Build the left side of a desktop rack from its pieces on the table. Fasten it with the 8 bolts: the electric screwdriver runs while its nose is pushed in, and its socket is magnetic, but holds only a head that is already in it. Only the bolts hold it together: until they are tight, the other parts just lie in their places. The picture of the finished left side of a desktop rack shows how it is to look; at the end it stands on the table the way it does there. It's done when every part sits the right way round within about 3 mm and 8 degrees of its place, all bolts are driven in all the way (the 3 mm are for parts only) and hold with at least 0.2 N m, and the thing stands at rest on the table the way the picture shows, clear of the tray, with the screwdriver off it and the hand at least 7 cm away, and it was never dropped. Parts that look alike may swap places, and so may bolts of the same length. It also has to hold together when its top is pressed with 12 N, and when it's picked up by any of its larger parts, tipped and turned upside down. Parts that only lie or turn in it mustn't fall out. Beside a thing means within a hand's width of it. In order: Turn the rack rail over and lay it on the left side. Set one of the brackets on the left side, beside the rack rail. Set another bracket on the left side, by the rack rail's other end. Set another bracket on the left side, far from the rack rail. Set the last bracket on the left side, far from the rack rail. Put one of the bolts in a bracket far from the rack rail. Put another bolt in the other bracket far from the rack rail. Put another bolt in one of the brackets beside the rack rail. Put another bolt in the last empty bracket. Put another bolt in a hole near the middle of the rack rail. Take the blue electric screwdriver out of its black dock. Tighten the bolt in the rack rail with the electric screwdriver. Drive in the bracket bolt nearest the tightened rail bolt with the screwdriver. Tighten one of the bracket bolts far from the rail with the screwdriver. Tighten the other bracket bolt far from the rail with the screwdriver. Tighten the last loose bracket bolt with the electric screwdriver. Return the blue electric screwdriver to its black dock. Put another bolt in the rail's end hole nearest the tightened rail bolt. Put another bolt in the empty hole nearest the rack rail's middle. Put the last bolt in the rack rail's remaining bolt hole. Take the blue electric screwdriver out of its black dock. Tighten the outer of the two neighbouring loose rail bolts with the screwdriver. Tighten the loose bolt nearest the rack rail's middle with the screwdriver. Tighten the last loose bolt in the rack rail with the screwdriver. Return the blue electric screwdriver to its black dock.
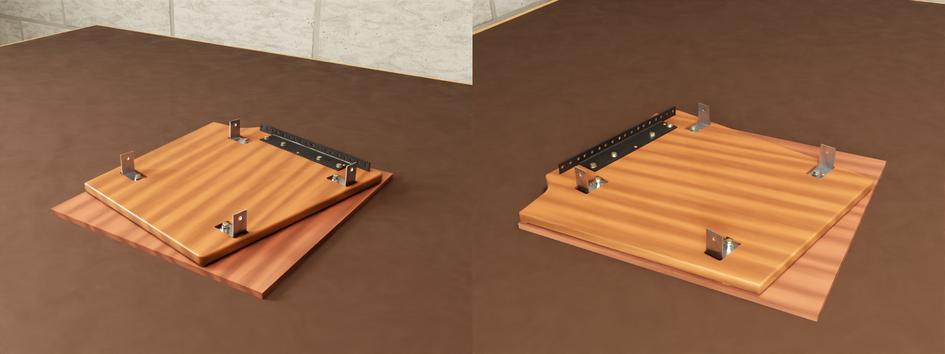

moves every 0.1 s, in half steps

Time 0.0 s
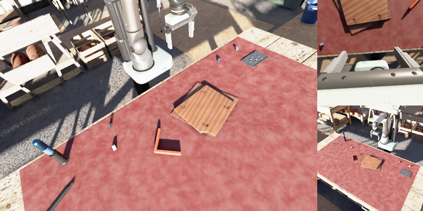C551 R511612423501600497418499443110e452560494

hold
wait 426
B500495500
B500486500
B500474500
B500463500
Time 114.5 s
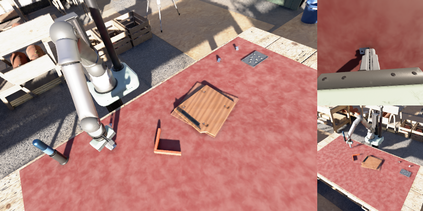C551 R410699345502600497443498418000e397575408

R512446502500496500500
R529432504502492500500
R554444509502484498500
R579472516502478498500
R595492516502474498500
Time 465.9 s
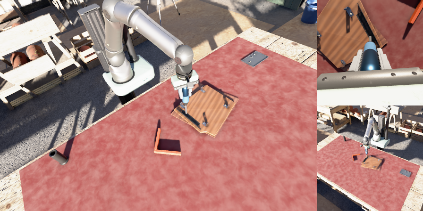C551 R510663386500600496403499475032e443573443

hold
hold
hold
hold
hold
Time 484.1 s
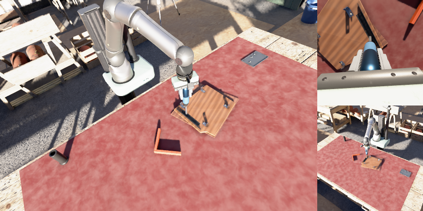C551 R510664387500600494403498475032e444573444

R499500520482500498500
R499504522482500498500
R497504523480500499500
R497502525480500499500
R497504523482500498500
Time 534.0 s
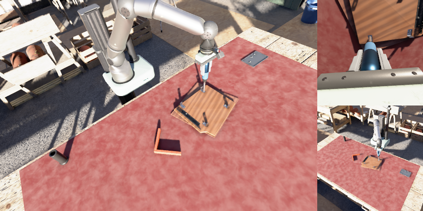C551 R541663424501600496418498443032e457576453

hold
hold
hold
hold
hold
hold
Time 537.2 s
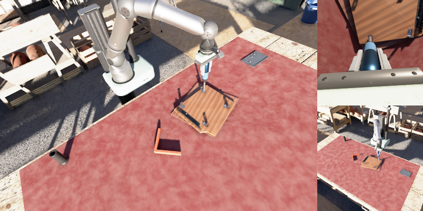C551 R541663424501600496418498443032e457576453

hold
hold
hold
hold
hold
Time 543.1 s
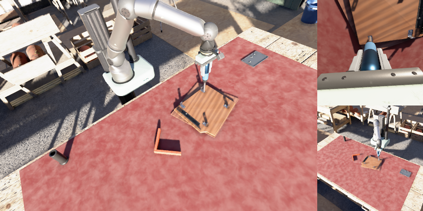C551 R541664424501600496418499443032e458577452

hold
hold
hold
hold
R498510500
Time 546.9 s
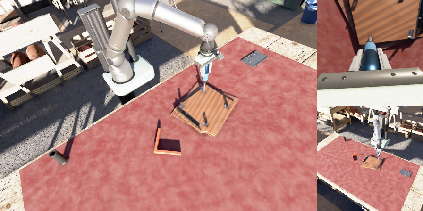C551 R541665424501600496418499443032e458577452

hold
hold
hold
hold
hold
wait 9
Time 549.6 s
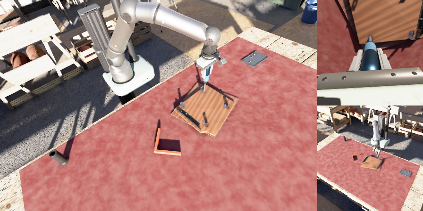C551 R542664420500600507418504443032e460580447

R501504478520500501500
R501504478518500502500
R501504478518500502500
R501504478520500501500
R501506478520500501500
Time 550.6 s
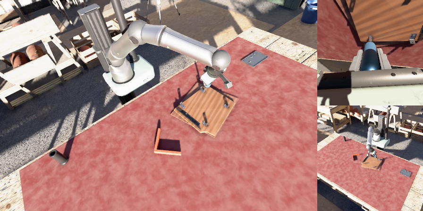C551 R542666409497592540418520447032e465596429

R505442489498506502500
R519452488489522509500
R531478478480540517500
R539496473476550517500
R539500473474552515500
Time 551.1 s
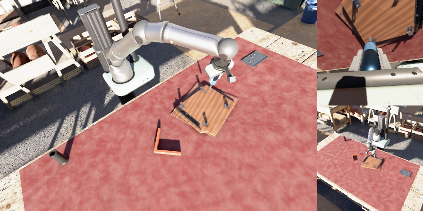C551 R548657403497596529405506469032e471598432

R539500471475554513500
R539498473475554509500
R537498471475554507500
R535498473476554505500
R531500476478548503500
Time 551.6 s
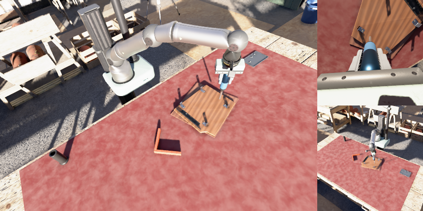C551 R557657395497600507402496521032e480606436

R524498481482538502500
R516500486488526501500
R511502493494516499500
R506500497496508499500
R502500500
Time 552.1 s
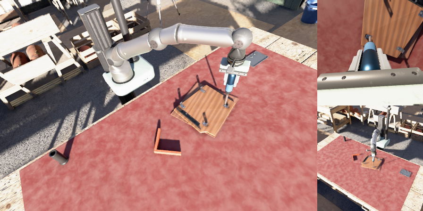C551 R561657392497600497410498543032e484611438

R500502500
hold
hold
hold
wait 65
R498500500500500498500
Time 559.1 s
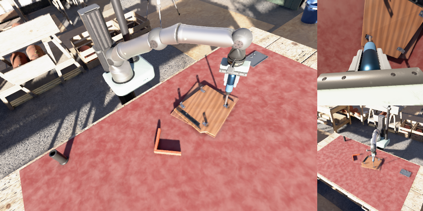C551 R561657392497600497410498543032e484611438

R490504501501500490500
R480506502502500482500
R472506505501500478500
R473508507501500480500
R475506507502500482500
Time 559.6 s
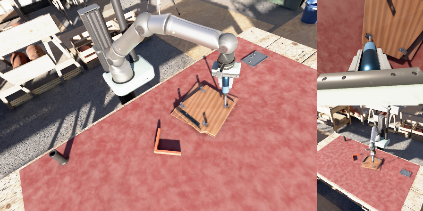C551 R556660393512599498410512543032e471592441

R480506504500500486500
R488508503
R496508502502500498500
hold
hold
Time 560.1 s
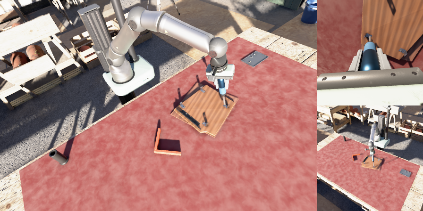C551 R554662393519598499412518543032e466587442

hold
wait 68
R500500500
hold
R502502500
R502504500
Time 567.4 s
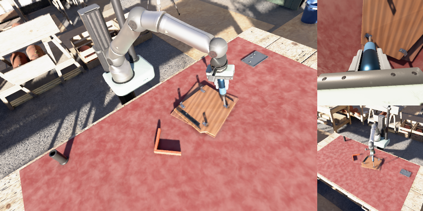C551 R554663393519598499411518543032e466587442

R502504502
R502502502
hold
R502500500
R502500502
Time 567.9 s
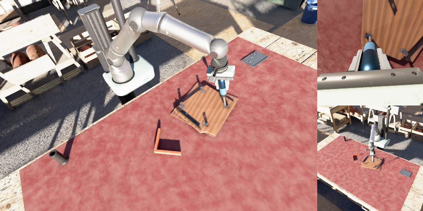C551 R555664394519598499412518543032e467588442

R504502501500500502500
R508498501501500508500
R516496500500500514500
R520496501498500518500
R520498501498500518500
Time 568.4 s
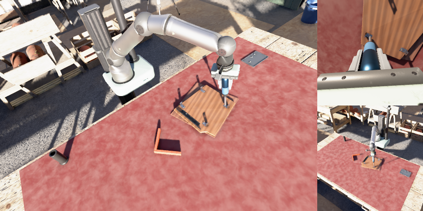C551 R558663394510599498410510543032e474595441

R520500501498500516500
R520500501498500516500
R522500499498500516500
R518502500500500514500
R506504501
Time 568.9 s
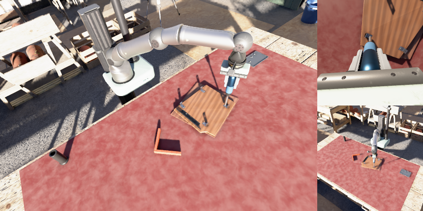C551 R563663394495600497410496543032e487614439

R494504501500500500500
R490502499500500496500
R492502497501500496500
R494502497
hold
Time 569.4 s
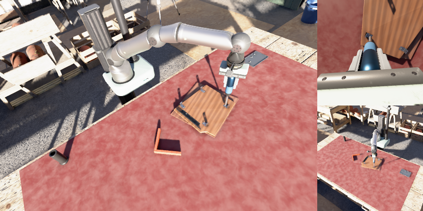C551 R562663394498600498410500543032e483608439

R498502500
hold
hold
hold
hold
hold
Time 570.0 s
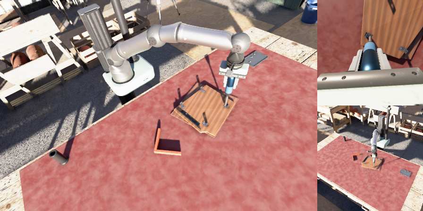C551 R562663394498600498410500543032e483608440

hold
hold
hold
hold
hold
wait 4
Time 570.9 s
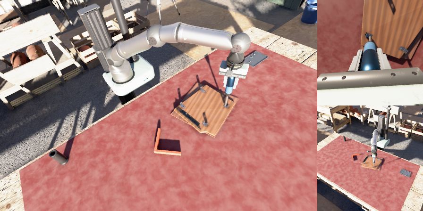C551 R562663394498600498410500543032e483608440

hold
hold
hold
hold
hold
hold
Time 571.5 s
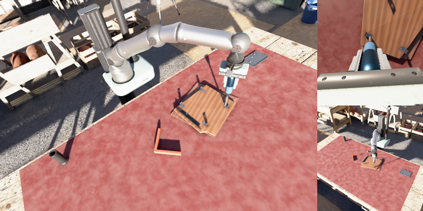C551 R562663394498600498410500543032e483608440

hold
hold
hold
hold
hold
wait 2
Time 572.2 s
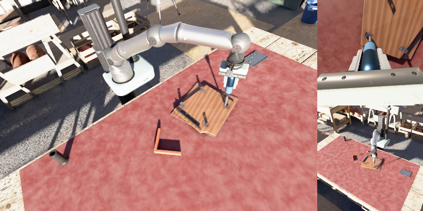C551 R562663394498600498410500543032e483608440

hold
hold
hold
hold
hold
hold
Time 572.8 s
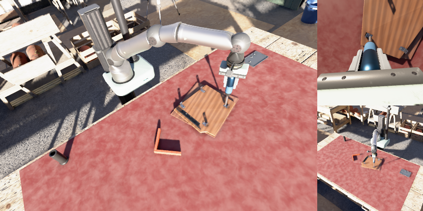C551 R562663394498600498410500543032e483608440

hold
hold
hold
hold
hold
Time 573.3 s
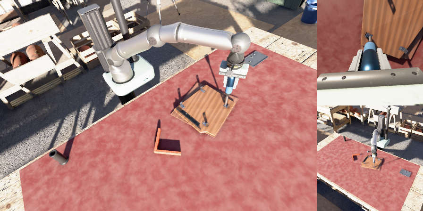C551 R562663394498600498410500543032e483608440

hold
hold
hold
hold
hold
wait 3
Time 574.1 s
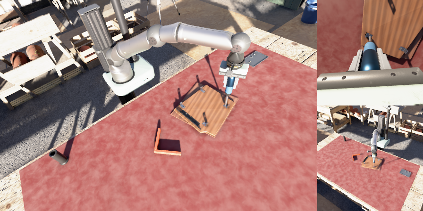C551 R562663394498600498410500543032e483608440

hold
hold
hold
hold
hold
hold
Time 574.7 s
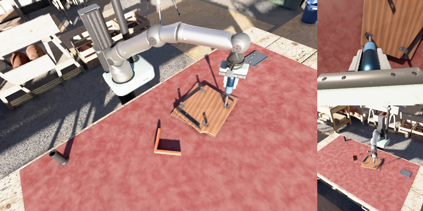C551 R562663394498600498410500543032e483608440

hold
hold
hold
hold
hold
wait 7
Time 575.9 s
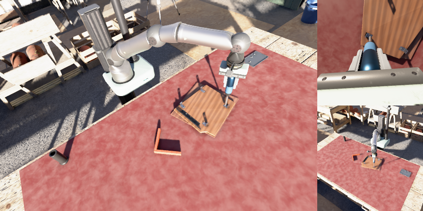C551 R562663394498600498410500543032e483608440

hold
hold
hold
hold
hold
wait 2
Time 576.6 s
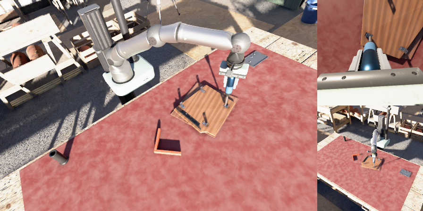C551 R562663394498600498410500543032e483608440

R498498500
R496492500
R498482498498492502500
R500472498498480500500
R500476496500468500500
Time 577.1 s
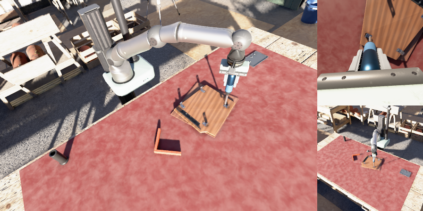C551 R562659394497600496406499533032e484609439

R499482494500460500500
R499492492500466500500
R498496496500478500500
R500498496500488500500
R502496498500494500500
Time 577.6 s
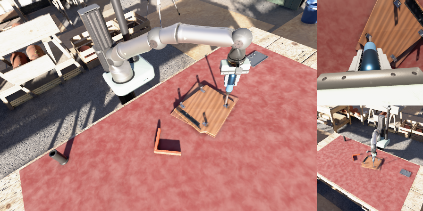C551 R562658392498600496401498510032e484611438

hold
R500498500500498500500
hold
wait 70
R500500502
R501506508
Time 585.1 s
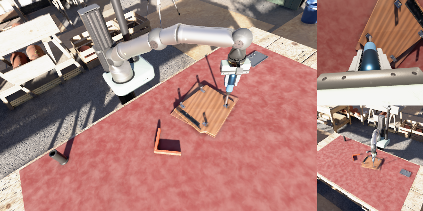C551 R563658392498600496400498509032e484611438

R503512512
R503512510
R503510506
R502506504
R500504502
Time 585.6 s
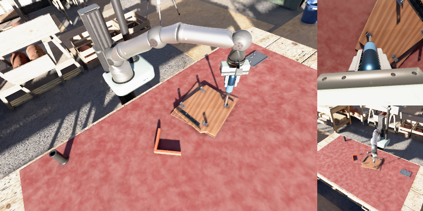C551 R563661394498600496400498509032e484610439

R500504500
hold
R500500500
R500502500
R502500502
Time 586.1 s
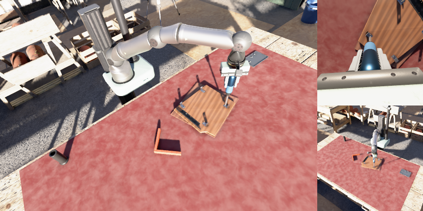C551 R564662394498600496400498509032e484610439

hold
hold
R500498502
R498498502
hold
hold
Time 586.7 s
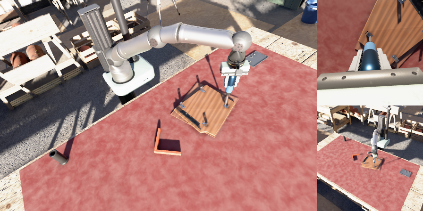C551 R564662395498600496400498509032e484609439

R500498500
R498498500
R498498502
R498498502
hold
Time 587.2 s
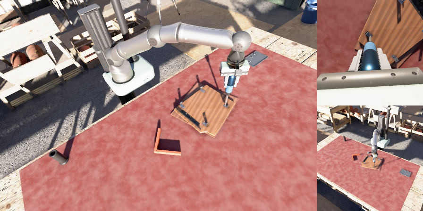C551 R563662395498600496400498509032e484609440

R498498500
R498498500
hold
R500496500
R500494500
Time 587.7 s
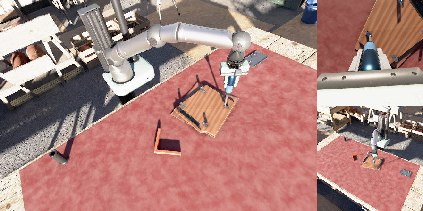C551 R563662395498600496400498509032e483608440

R500492500
R500484496
R497478492
R497480490
R497486490
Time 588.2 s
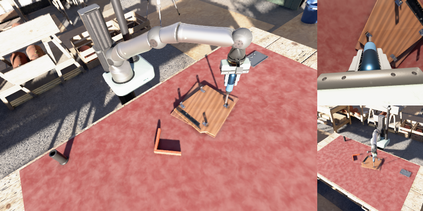C551 R563658393498600496400499509032e484610439

R497492490
R497494494
hold
hold
R500498498
hold
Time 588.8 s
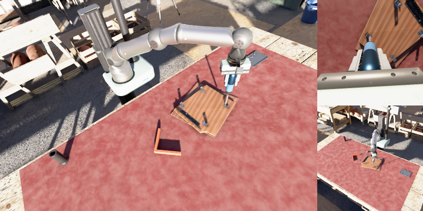C551 R563657392498600496400498509032e484611438

hold
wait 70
R500502504
R503510510
R506514513
R503516510
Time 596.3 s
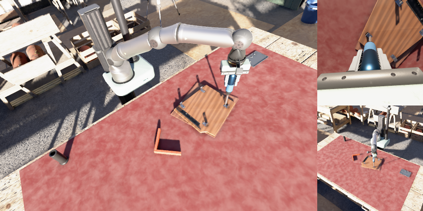C551 R563659394498600496400498509032e484610439

R503512506
hold
R500502502
R498504500
R500504500
